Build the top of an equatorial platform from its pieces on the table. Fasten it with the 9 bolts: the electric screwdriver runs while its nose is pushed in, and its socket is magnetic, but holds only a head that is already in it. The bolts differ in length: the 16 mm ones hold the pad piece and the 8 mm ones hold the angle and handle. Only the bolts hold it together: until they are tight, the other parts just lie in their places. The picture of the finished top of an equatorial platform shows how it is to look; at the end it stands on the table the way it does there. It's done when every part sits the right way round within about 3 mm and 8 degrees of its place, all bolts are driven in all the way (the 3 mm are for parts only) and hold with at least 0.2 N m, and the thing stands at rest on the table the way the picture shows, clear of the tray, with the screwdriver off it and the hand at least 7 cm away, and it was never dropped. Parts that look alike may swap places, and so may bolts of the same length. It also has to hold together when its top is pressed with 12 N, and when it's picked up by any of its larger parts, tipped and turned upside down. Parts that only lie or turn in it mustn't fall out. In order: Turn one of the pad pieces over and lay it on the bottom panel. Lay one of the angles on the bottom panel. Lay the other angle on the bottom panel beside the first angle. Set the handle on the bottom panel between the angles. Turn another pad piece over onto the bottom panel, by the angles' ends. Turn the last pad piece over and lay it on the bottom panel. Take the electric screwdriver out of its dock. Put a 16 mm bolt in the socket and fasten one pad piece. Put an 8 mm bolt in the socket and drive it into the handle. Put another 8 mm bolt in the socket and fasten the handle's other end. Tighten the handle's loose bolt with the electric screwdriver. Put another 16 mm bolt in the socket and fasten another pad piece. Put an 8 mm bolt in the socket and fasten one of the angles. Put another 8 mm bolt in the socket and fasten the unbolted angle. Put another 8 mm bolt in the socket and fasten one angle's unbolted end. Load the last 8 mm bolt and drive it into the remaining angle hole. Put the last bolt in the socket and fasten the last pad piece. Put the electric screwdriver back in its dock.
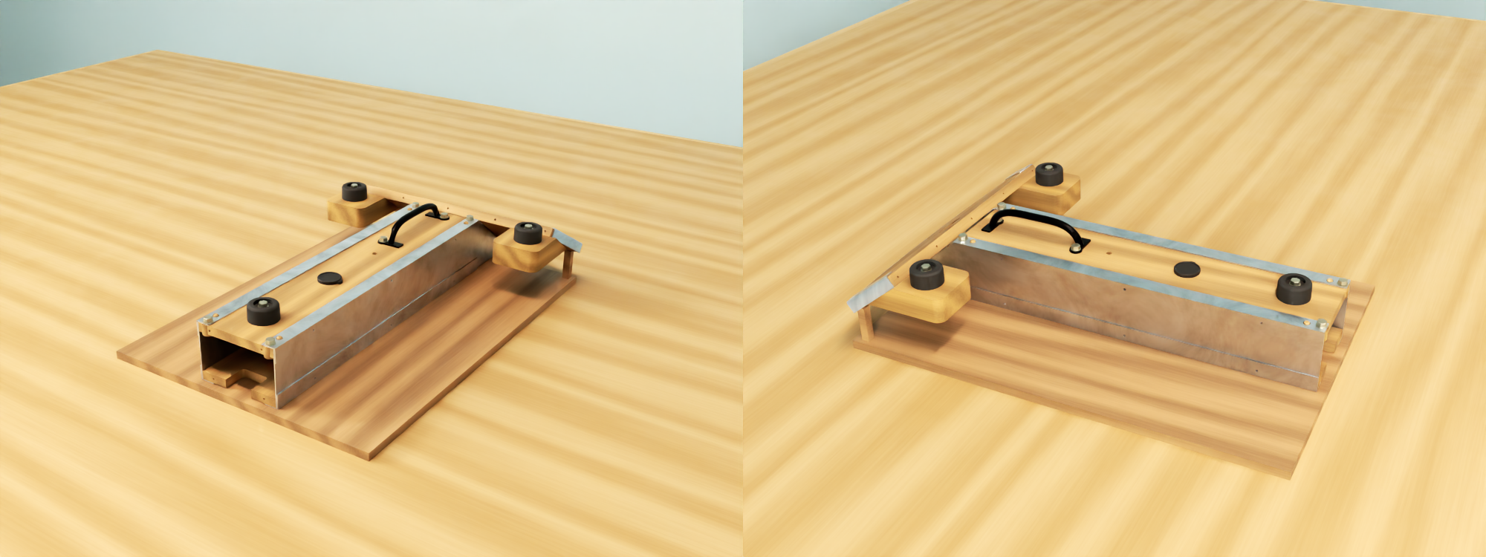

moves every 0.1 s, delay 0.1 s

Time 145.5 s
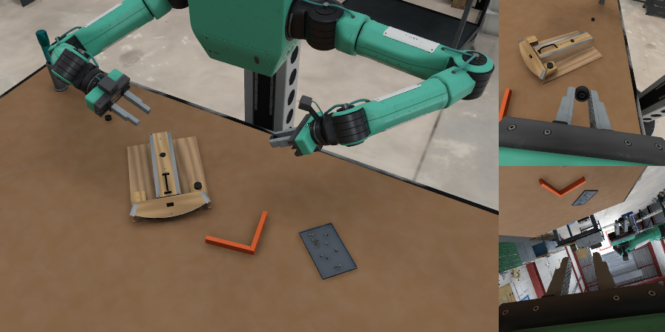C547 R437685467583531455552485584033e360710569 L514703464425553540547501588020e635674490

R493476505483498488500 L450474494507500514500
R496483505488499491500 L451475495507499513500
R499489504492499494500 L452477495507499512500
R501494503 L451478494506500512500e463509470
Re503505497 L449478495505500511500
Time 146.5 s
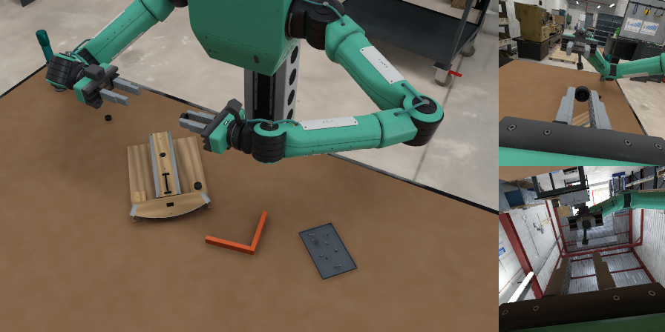C547 R434673469588500453547500588033e366722572 L458678458412507547547501588020e593684458

L458486512502499504500
L467490515501499503500
L477493517
L486497515
L493499512500500501500
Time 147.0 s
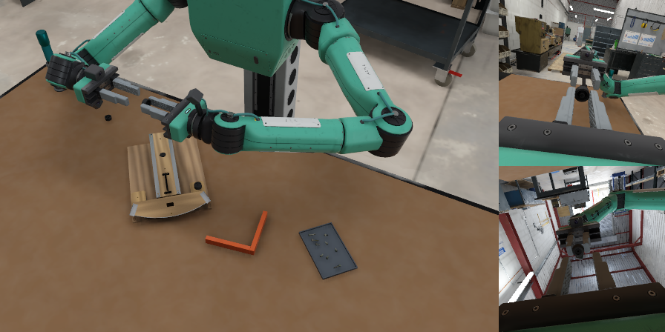C547 R433673469588500453547500588033e366723571 L441673464412501547547501588020e581684453

hold
hold
hold
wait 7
R502499501
R504498500
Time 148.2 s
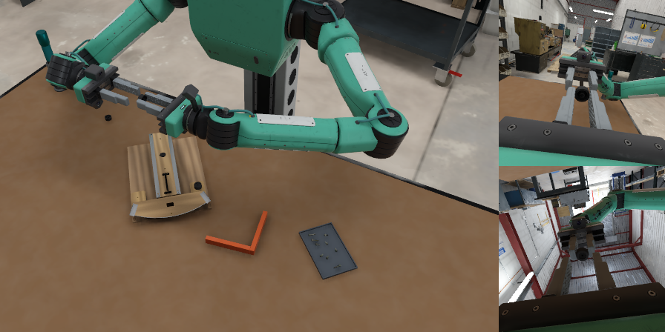C547 R433673469588500453547500588033e366723571 L439673466412500547547501588020e579685453

R505497499
R505497499
R505498499
R505498499
R504498499
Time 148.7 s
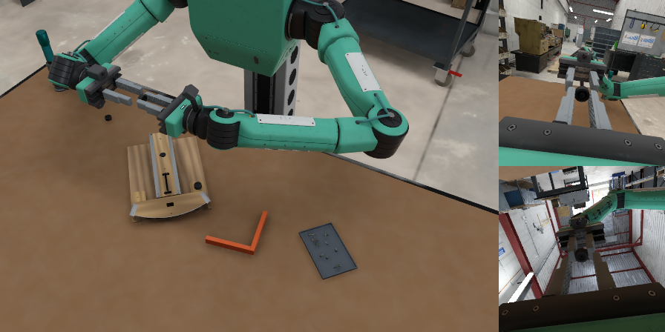C547 R436673468588500453547500588033e366722570 L439673466412500547547501588020e579685453

R504498499
R504499499
R504499499
R504499499
R503499499
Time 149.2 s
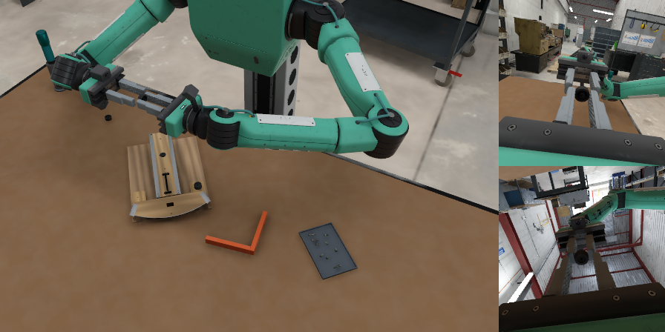C547 R438672467588500453547500588033e367722568 L439673466412500547547501588020e579685453

R503500500
hold
R502500501
R503499500
R503499500
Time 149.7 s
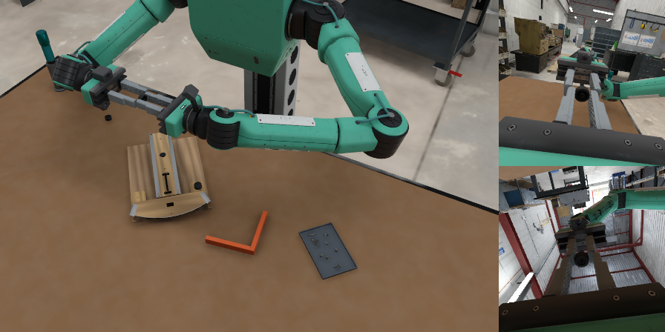C547 R439673467588500453547500588033e368722567 L439673466412500547547501588020e579685453

R500499501
hold
hold
hold
hold
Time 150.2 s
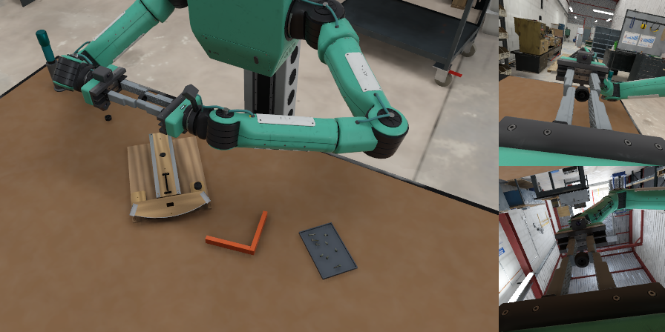C547 R439673466588500453547500588033e368722567 L439673466412500547547501588020e579685453

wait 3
R501499502500500500495
hold
R501499501500500500495
hold
R500499501499500500495
hold
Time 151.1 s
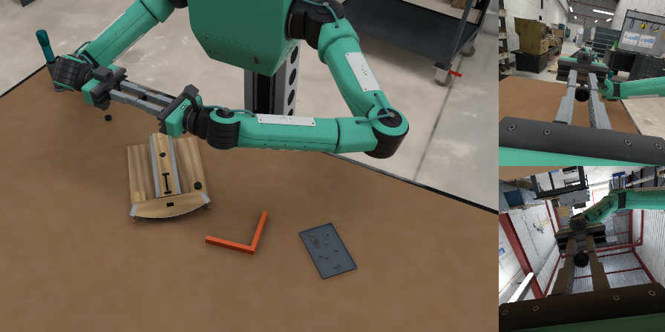C547 R439673466588500453547500588023e368722567 L439673466412500547547501588020e579685453

R501499501500500500495
hold
R501499501500500500495
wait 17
L500499501500500500515
L500499501500500500512
hold
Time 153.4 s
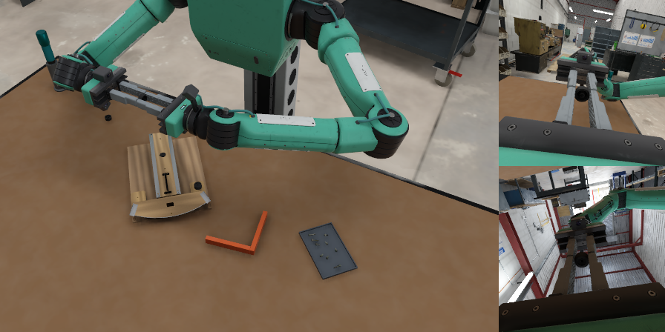C547 R439673466588500453547500588021e368722567 L439673466412500547547501588035e579685453

hold
L502499501
L507499498
L513498493
L523498486
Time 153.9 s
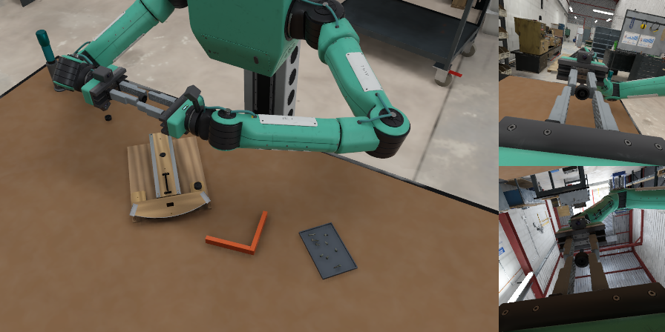C547 R439673466588500453547500588021e368722567 L441673465412500547547501588032e580685453

R499499502 L532499480
R496499503 L539500476
R493501505501500501500 L544499474e530499512
R492508511504500505500 L546499474
R493516517509500510500 L547499474
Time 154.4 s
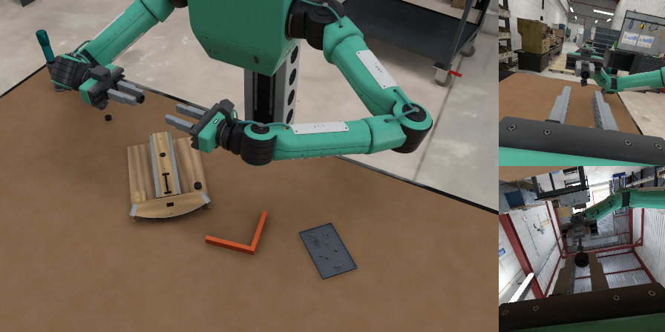C547 R437673468588502453547499588021e367722569 L460673453412500547547501588032e594686458

R496525524516501516500 L548499474
R498530528521502521500 L549498475e525495513
R498532529525504525500 L549498477
R498533529527505527500 L548498478
R498532528527507527500 L546498479
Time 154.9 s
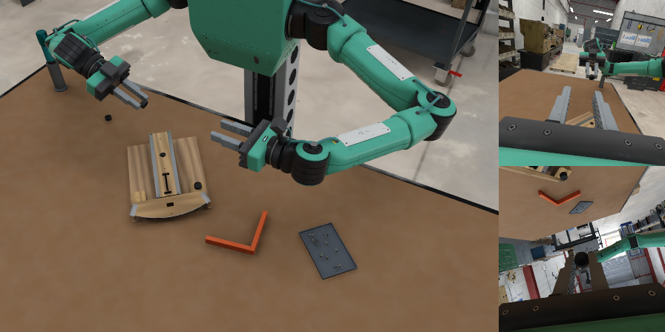C547 R435688481577547458553486583021e355706577 L486673439412500547547501588032e609684466

R498532527525508526500 L543498481
R498531526522509524500 L536500485
R498531527520511522500 L528500488
R499532526518512520500 L519499492e504496503
R499532524516512518500 L512499497
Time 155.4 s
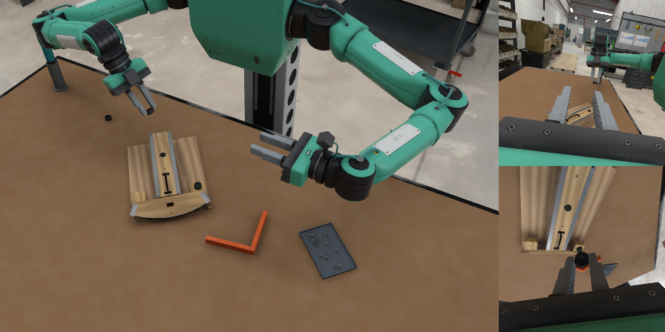C547 R434706495540589478574482565021e352689572 L506673430412500547547501588032e618682472

R498532522514512516500 L506499500
R498532521512512515500
R499532519510512513500
R500531517508512511500
R500530515507512509500
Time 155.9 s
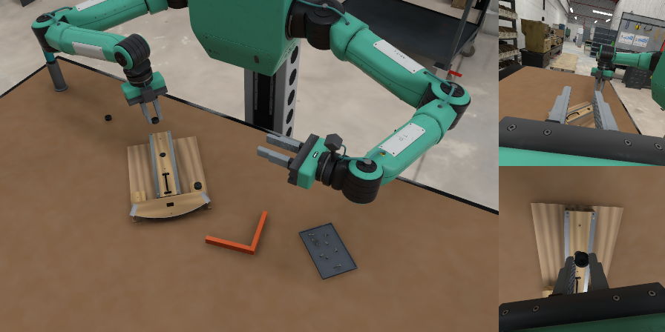C547 R434724505511599494590493543021e355687565 L509673429412500547547500588032e619681473

R500528512505511507500
R500525509503510505500
R500520507501508503500
R500515505500505501500
R500509502500503500500
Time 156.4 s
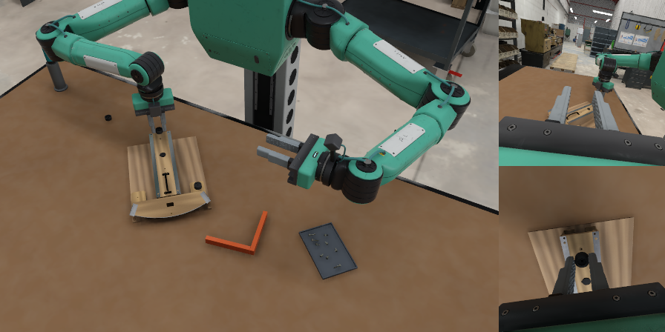C547 R434738510500600500597500525021e358692562 L509673429412500547547501588032e619681473

R500504502
hold
R500499501
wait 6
R500500501
R499502502
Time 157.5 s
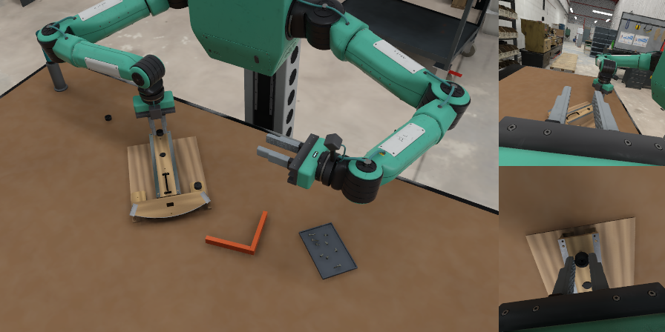C547 R434739510500600500597500523021e358694562 L509673429412500547547501588032e619681473

R499504502
R499504502
R499504501
R500504501
R500504502
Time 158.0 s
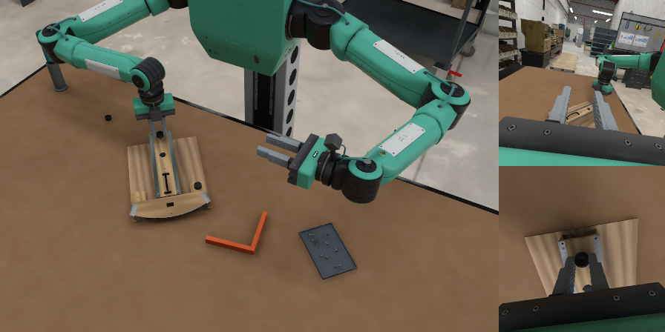C547 R434742510500600500597500523021e358695563 L509673429412500547547501588032e619681473

R499504502
R499504502
R499503502
R500502502
R500502501
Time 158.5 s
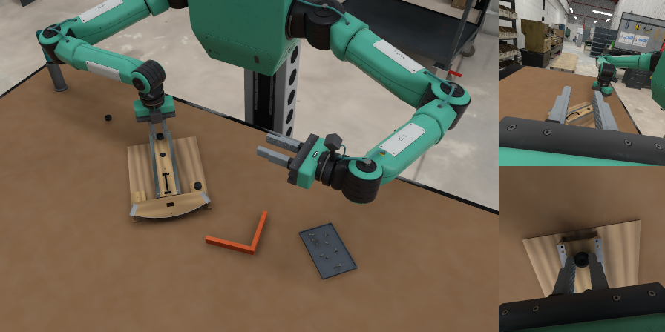C547 R434744511500600500597500523021e358696564 L509673429412500547547501588032e619681473

R500502501
R499502501
R500499501
hold
hold
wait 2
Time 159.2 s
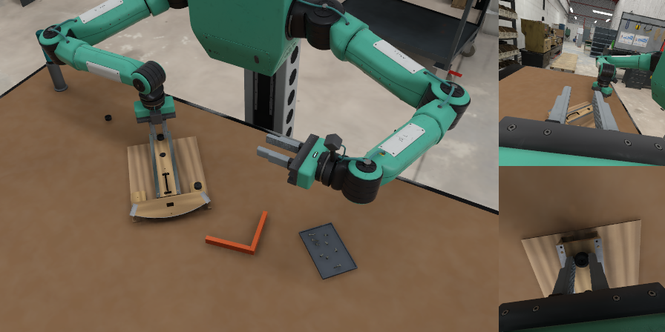C547 R434744511500600500597500523021e358696564 L509673429412500547547501588032e619681473

hold
R499500502500500500515
R499500502500500500510
hold
R500499501
R500498501
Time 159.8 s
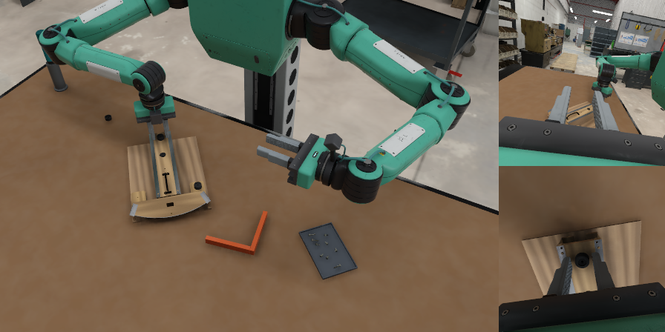C547 R434745511500600500597500523031e358696564 L509673429412500547547501588032e619681473

R499495501
R499492501
R500492501
R500493501
R500495501
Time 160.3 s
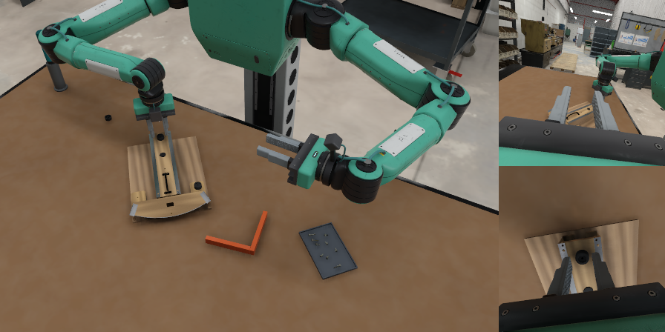C547 R434742511500600500597500523031e358695564 L509673429412500547547501588032e619681473

hold
hold
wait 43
Re500496498
Re497482496
Re496470495
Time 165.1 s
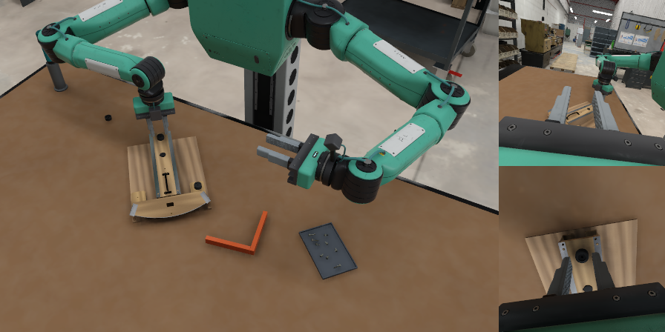C547 R434741511500600500597500523031e357694563 L509673429412500547547501588032e619681473

Re497465495
Re498464495
Re500464494 Le498499499
Re502464494
Re503464493
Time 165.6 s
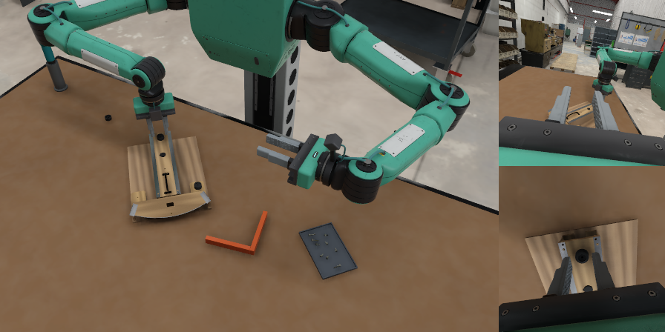C547 R434741511500600500597500523031e356676561 L509673429412500547547500588032e619682473

Re505465493 Le498502498
Re507467493
hold
hold
hold
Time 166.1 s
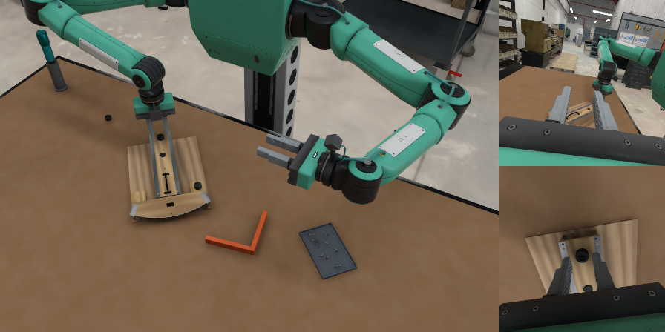C547 R434741510500600500597500523031e358660558 L509673429412500547547501588032e619681473

hold
hold
hold
R499496500
R497491499
R489488501500499500500e496491509
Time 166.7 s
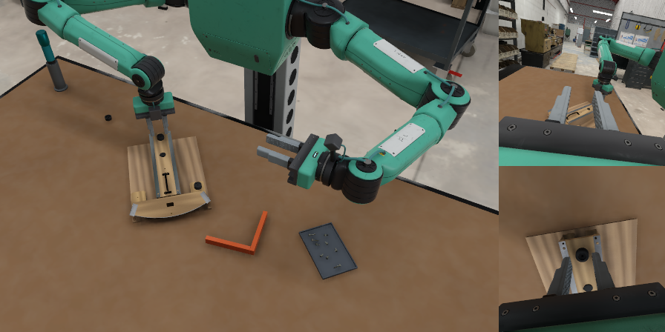C547 R433740510500600500597500523031e358660558 L509673429412500547547500588032e619681473

R478487505500497500500
R467490512500493500504
R460493520500489500500
R457497525500485500500
R457501527500482500500
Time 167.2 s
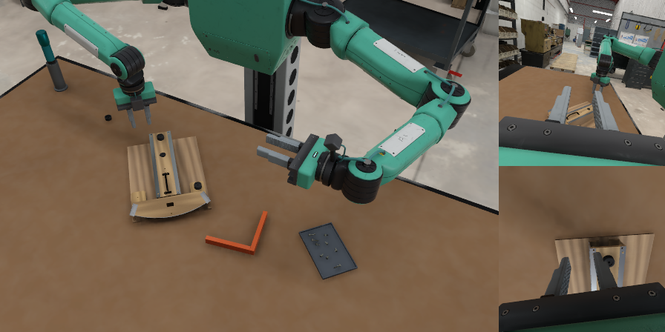C547 R416735517500600500592500539035e349657578 L508673429412500547547501588032e619681473

R459503528500481501500
R461505530500481501500e491505553
R463506531500480500500
R464508532500480500503
R465511532500481500500
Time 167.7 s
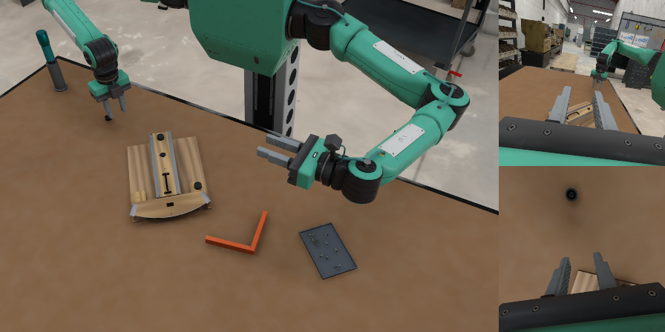C547 R397738531500600500575500566035e345661602 L509673429412500547547500588032e619682473

R468515531500482501494
R474517527500483501500e504509537
R482517523501486500500 Le498498499
R490514516501490500500e503505516
R496512510500493501500 Le499498499
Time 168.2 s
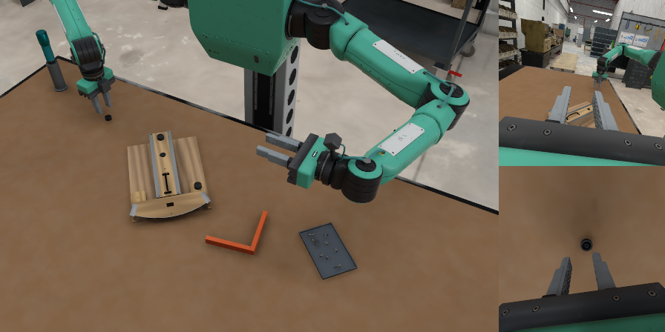C547 R383746545500600500552500586032e346666626 L508672429412500547547501588032e619682473

R499508506500496501500e500507503
hold
hold
hold
hold
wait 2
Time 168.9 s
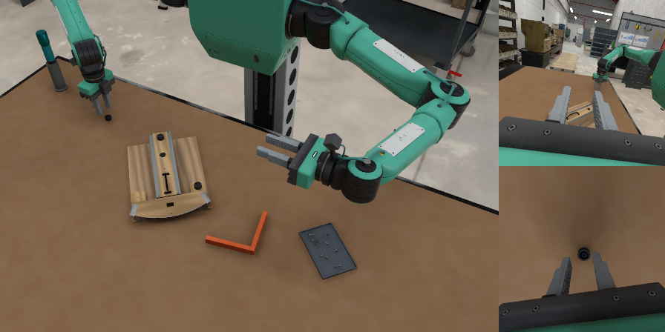C547 R382749547499600500547500588032e346668629 L508673429412500547547501588032e619681473

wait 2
R502503501
R503508501
R503511501
R502511501
R501509501
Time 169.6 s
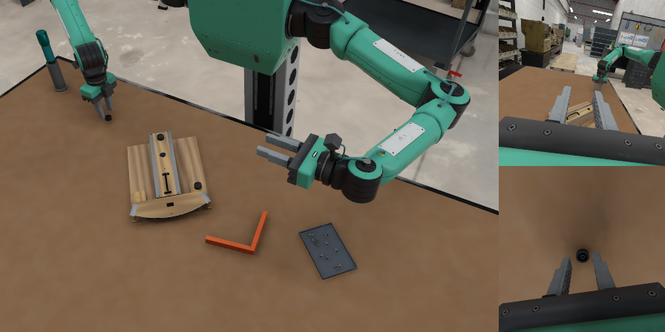C547 R383753547499600500547500588032e346669627 L508673429412500547547501588032e619681473

R500507501
R500505501
R501504501
R501503501
R500502501
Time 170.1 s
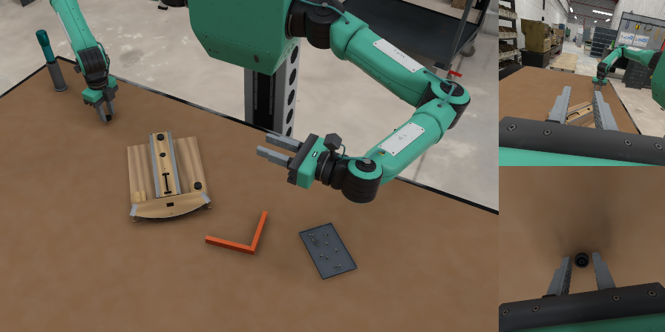C547 R384756547500600500548500588032e346669626 L508673429412500547547501588032e619681473

hold
R500500500
R500500500500500500495
hold
R500499501500500500495
